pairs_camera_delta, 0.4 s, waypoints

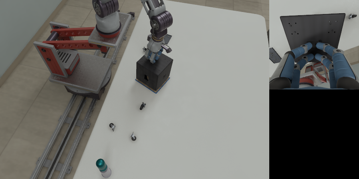R 101 -178 1083, -7 50 87, -64 64 -42, 10, tips 18 -12 146, 18 14 146, -18 9 146, -18 -9 146. Base. Camera 1001, 0 -54 -84

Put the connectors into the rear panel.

position x=+0 y=+0 z=+1 grip=+6 thumb thumb_x=+0 thumb_y=-3 thumb_z=+0 index index_x=+0 index_y=+2 index_z=+1 middle middle_x=+0 middle_y=+6 middle_z=+1 ring ring_x=+0 ring_y=-6 ring_z=+1
